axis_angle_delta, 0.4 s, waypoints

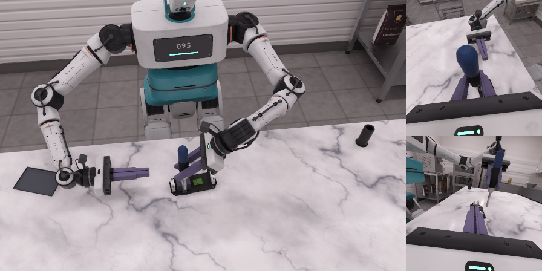R 455 -178 838, 1 100 -7, 100 -1 0, 2. L 522 -69 911, -8 -71 -70, -100 9 2, 30. Base. Camera 1164 -101 1821, -65 11 -76, 16 99 0

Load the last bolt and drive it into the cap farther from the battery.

right position: 0.0 0.0 0.0; gripper: 0.0
left position: -0.1 -0.1 0.3; rotation: -0.62 -0.04 0.79 0.3; gripper: 0.0
base: 0.0 0.0 0.0
